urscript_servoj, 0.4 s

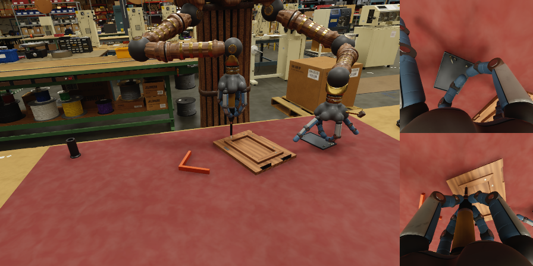R joints 47 75 -97 118 71 -92 27, 582 -151 166, 3 -2 -100, 71 70 1, 24, tips 0 -23 178, 22 -3 177, 2 21 178, -21 4 178. L joints 45 66 -95 86 66 -83 -138, 727 247 43, 0 0 -100, 100 -2 0, 6, tips 0 13 163, 146 0 158, 0 -13 163, -146 0 157. Torso joints 360. Base. Camera 1595 -454 589, -89 13 -44, 17 98 -5
servoj([0.8184, 1.3036, -1.6938, 2.0624, 1.2441, -1.5982, 0.4757]) # right
rq_move(224) # right
set_thumb([0.000, -0.023, 0.178]) # right
set_index([0.022, -0.003, 0.177]) # right
set_middle([0.002, 0.021, 0.178]) # right
set_ring([-0.021, 0.004, 0.178]) # right
servoj([0.7843, 1.1522, -1.6608, 1.4942, 1.1565, -1.4521, -2.4075]) # left
rq_move(247) # left
set_thumb([0.000, 0.013, 0.163]) # left
set_index([0.146, 0.000, 0.158]) # left
set_middle([0.000, -0.013, 0.163]) # left
set_ring([-0.146, 0.000, 0.157]) # left
set_torso([0.360])
set_base([0.000, 0.000, 0.0000])

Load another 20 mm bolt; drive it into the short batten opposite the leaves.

servoj([0.8175, 1.2984, -1.6995, 2.0586, 1.2369, -1.5950, 0.4744]) # right
rq_move(243) # right
set_thumb([-0.003, 0.007, 0.158]) # right
set_index([-0.006, -0.003, 0.160]) # right
set_middle([-0.002, -0.005, 0.163]) # right
set_ring([0.020, -0.008, 0.146]) # right
set_middle([0.000, -0.012, 0.162]) # left
set_base([0.000, 0.000, 0.0002])
